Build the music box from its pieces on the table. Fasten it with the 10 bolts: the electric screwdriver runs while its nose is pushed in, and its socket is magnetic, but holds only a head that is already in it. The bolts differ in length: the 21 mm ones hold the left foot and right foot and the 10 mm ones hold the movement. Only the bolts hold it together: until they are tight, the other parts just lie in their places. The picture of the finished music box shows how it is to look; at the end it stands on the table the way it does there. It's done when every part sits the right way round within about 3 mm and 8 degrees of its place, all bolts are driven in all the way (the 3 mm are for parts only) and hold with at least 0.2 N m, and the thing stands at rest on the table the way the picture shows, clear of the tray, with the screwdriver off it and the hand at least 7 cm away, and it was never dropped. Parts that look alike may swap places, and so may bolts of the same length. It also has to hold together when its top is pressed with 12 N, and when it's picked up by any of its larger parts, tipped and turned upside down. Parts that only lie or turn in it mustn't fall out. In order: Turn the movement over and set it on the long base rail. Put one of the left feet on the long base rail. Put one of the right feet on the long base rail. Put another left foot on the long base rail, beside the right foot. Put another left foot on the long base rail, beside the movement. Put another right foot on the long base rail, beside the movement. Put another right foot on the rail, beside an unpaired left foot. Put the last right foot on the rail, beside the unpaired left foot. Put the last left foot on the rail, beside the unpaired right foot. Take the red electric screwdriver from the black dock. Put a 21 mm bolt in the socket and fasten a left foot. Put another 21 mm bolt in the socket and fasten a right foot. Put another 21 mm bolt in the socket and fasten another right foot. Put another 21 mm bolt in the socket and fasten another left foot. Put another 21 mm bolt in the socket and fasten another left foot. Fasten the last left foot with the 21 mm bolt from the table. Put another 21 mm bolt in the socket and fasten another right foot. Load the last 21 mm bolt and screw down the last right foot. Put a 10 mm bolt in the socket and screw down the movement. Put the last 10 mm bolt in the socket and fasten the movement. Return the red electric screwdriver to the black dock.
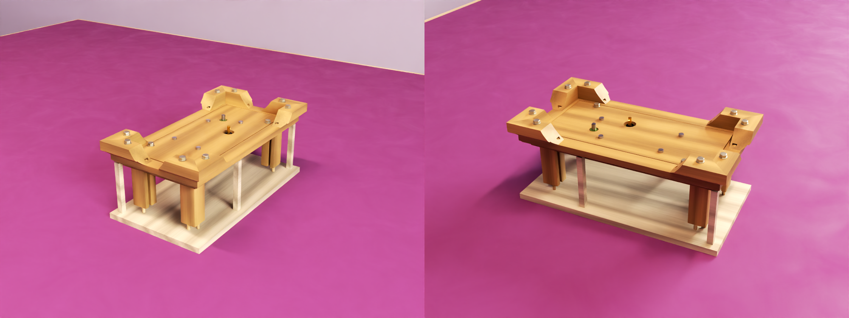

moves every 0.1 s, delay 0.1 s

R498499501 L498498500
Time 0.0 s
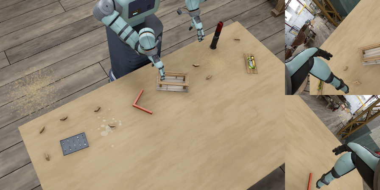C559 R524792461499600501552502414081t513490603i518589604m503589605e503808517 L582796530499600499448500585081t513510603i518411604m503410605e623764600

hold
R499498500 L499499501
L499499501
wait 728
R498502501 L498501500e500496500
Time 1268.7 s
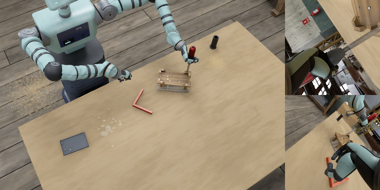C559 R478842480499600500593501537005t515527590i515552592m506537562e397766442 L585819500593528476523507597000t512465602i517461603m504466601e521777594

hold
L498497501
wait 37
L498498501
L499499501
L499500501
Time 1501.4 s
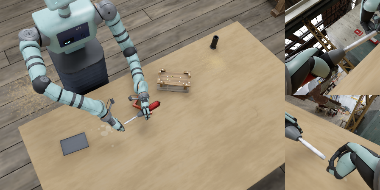C559 R476849408536590523553500415000t515534590i516545591m506538553e381778432 L511845418518553417487585551000t512465602i517461603m504466601e484844538

hold
Ri500497498
Rt501504498
Li498523484
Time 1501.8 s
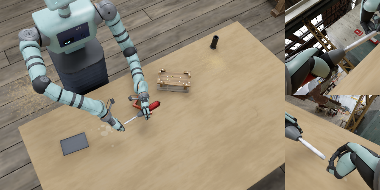C559 R476849408536590523553500415000t515535590i516545591m506538553e381778432 L511845418518553417487585551000t512465602i517461603m504466601e484844538

hold
hold
Lt504480491
hold
R499498501500501500500
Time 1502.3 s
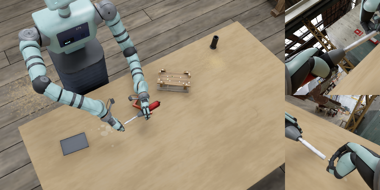C559 R476849408536590523553500415000t515535590i516545591m506538553e381778432 L511845418518553417487585551000t512465602i517461603m504466601e484844538

R499498503501502499500
R498498504502502498500
R498497504502502497500
R498497504501502497500
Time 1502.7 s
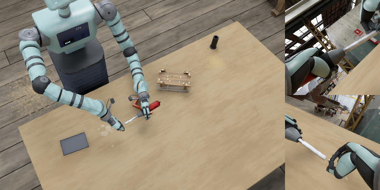C559 R476849409538589524551501414000t515535590i516545591m506538553e381779432 L511845418518553417487585551000t512465602i517461603m504466601e484844538

R498497503
R498497501500501500500
hold
hold
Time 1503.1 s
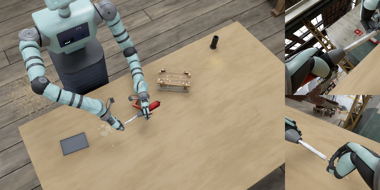C559 R476849409540589524549501413000t515535590i516545591m506538553e380779431 L511845418518553417487585551000t512465602i517461603m504466601e484844538

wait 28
R499498502500500499500 Li498522485
R498499502499500497500
R498499503498499495500
R499498504497499495500
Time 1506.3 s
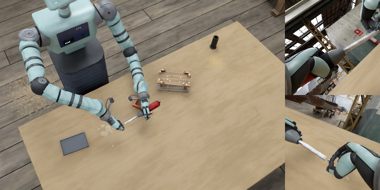C559 R476849409543588523549499413000t515535590i516545591m506538553e379780431 L511845418518553417487585551000t512465602i517461603m504466601e484844538

R501498504498500496500
R502498504
hold
R501497503
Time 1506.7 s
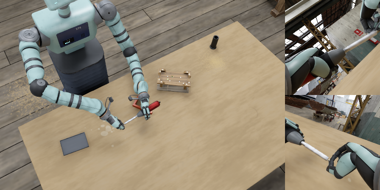C559 R477849410546586521549495413000t515535590i516545591m506538553e377782430 L511845418518553417487585551000t512465602i517461603m504466601e484844538

hold
R500498503
R500499503
R500499502
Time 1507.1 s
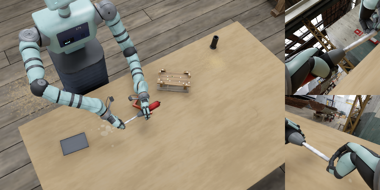C559 R477848411546586521550495413000t515535590i516545591m506538553e378782431 L511845418518553417487585551000t512465602i517461603m504466601e484844538

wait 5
Rt501504497
hold
hold
hold
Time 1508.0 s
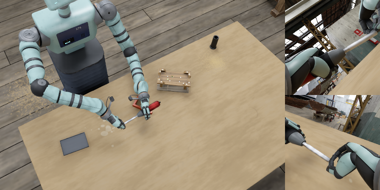C559 R478849411546586521550495413000t515535590i516545591m506538553e378783431 L511845418518553417487585551000t512465602i517461603m504466601e484843538

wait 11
Ri501497499
hold
Ri500497499
hold
hold
hold
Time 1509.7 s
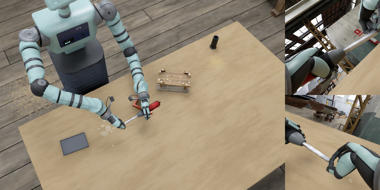C559 R478849411546586521550495413000t515534590i516545591m506538553e378783431 L511845418518553417487585551000t512465602i517461603m504466601e484843538

hold
hold
hold
Lt505480491
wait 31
Rt500502499i500499500
Rt499500500i500499500
Rt500499500i500501500
Rt500498500i500502500
Rt501497500i500503500
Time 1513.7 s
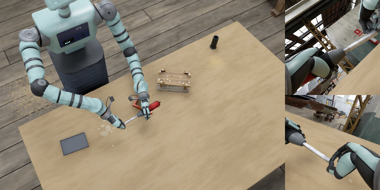C559 R478849411546586521550495413000t515534590i516545591m506538553e378783431 L511845418518553417487585551000t512465602i517461603m504466601e484843538

Rt500496500i499504500
Rt500495500i499505500m500499503
Rm500499506
Rt500497500m500499506
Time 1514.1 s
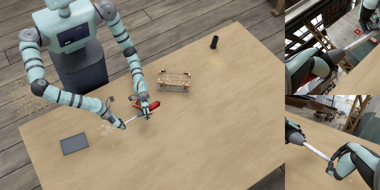C559 R478849411546586521550495413001t515530590i515550591m506538554e378783431 L511845418518553417487585551000t512465602i517461603m504466601e484844538

Rm499500505
R497496501m499500504 L503496503501500500500
R494491499m500500502 L510494507502499499500
R493487498m500500501 L516491513505497497500
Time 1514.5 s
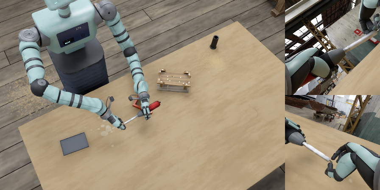C559 R477848411546586521550495413005t515527590i515552592m505537561e378782431 L512845419518553417487585552000t512465602i517461603m504466601e485843539

R492486498m500500501 L519488520510494495500
R494489500 L519484527513491493500
R496494501 L517482533513490492500
L516480536514490492500
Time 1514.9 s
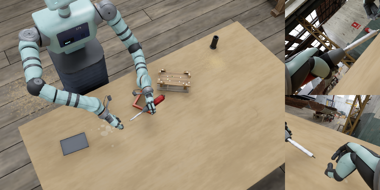C559 R475844410546586521549494413005t515527590i515552592m505536562e375779429 L521841427529561427488579561000t512465602i517461603m504466601e493841546

L514478536515490492500
L513478537515490492500
L514478539514490492500
L514478539514490493500
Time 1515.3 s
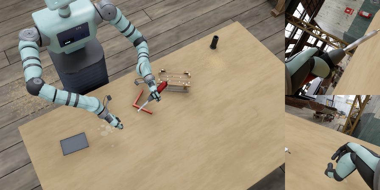C559 R475843410546586521550495413005t515527590i515552592m505536562e375778429 L528833444547570446487566574000t512465602i517461603m504466601e501837556

L514478539515490493500
L514479539515489492500
L513481539515489492500
L512482539515490492500
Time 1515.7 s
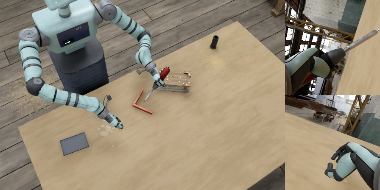C559 R475843410546586521550495413005t515527590i515552592m505536562e375778429 L536825462562572469482552584000t512465602i517461603m504466601e506833563

L511481539515489492500
L511482538515489492500e507492506
L511484536515489493500
L511486536514489493500
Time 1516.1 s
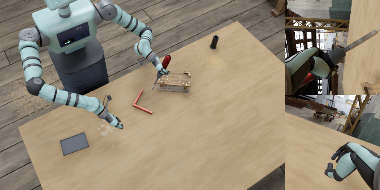C559 R475843410546586521550495413005t515527590i515552592m505536562e375778429 L542818479574567494475536590000t512465602i517461603m504466601e509829568

L509489535514489492500
L508492533515489492500
L507494531515489493500
L507497528514489493500
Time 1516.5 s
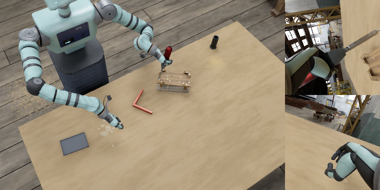C559 R475843410546586521550495413005t515527590i515552592m505536562e375778429 L547814495580557519464520591000t512465602i517461603m504466601e510828572

L507501525514489492500
L505506519513490493500
L502511511511491494500e499502499
L499513506508494496500
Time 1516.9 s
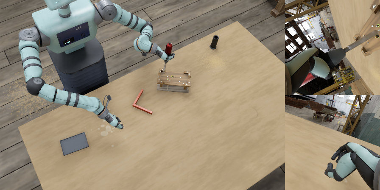C559 R475843410546586521550495413005t515527590i515552592m505536562e375778429 L550815507582541541453507588000t512465602i517461603m504466601e509828575

L498514503
L498511502
hold
hold
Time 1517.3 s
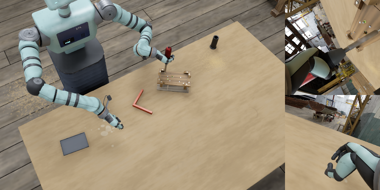C559 R475843410546586521550495413005t515527590i515552592m505536562e375778429 L550821509581534548448503586000t512465602i517461603m504466601e508829576

hold
hold
hold
hold
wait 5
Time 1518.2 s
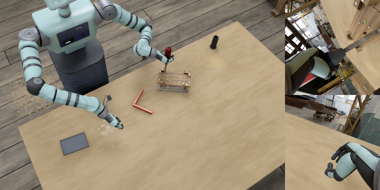C559 R475843410546586521550495413005t515527590i515552592m505536562e375778429 L550821509581535548448503586000t512465602i517461603m504466601e508829576

hold
hold
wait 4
Lt506480491
hold
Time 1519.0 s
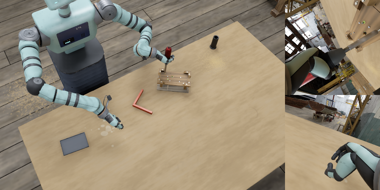C559 R475843410546586521550495413005t515527590i515552592m505536562e375778429 L550821509581535548448503586000t512465602i517461603m504466601e508829576

hold
hold
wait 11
L499498500
L500498500
